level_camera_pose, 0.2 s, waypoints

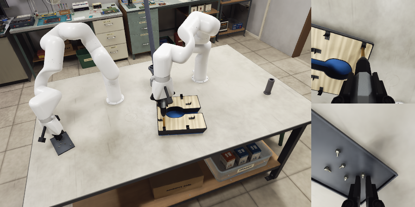R -612 892 816, 2 100 5, -97 0 24, 8. L -1 695 840, -1 100 2, -95 0 -32, 29. Camera 923, -4 64 77, 100 6 0
R347723454502600505403500524008 L500674460499600502405500468029

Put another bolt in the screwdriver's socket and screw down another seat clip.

R347724454502600505403500524009 L500674460499600502405500468001
